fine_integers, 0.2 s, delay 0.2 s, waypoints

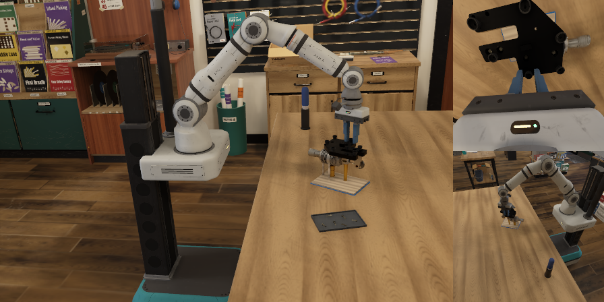R 661 -53 158, 0 0 -100, -81 58 0, 24. Base. Camera 529 -1617 758, -19 91 -38, 98 18 -7
66052,-5296,15794,-14322,27909,-25,2366,0,0,0

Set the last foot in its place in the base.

66052,-5296,16394,-14331,27941,-64,2386,1,-7,8
